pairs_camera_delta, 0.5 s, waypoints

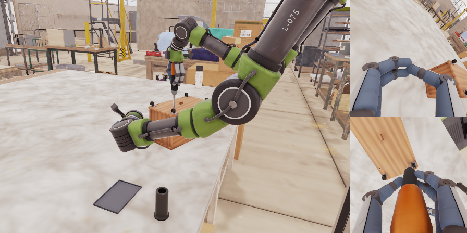R -4 -154 1108, -4 93 36, 51 33 -79, 19, tips 0 -18 144, 12 20 147, -12 17 146. L -209 32 956, -50 10 86, 61 -66 43, 0, tips 0 4 129, 12 -3 130, -12 -5 131. Base. Camera 565, 4 -93 -35

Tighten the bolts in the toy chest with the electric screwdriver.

R: position x=+1 y=+7 z=-3 grip=-15 thumb thumb_x=+0 thumb_y=+19 thumb_z=-8 index index_x=+0 index_y=-19 index_z=-7 middle middle_x=+0 middle_y=-16 middle_z=-7 | L: position x=+0 y=+0 z=+0 thumb thumb_x=+0 thumb_y=+0 thumb_z=+0 index index_x=+0 index_y=+1 index_z=-1 middle middle_x=+0 middle_y=+1 middle_z=+0 | base forward=+0 left=+0 turn_left=+0.0
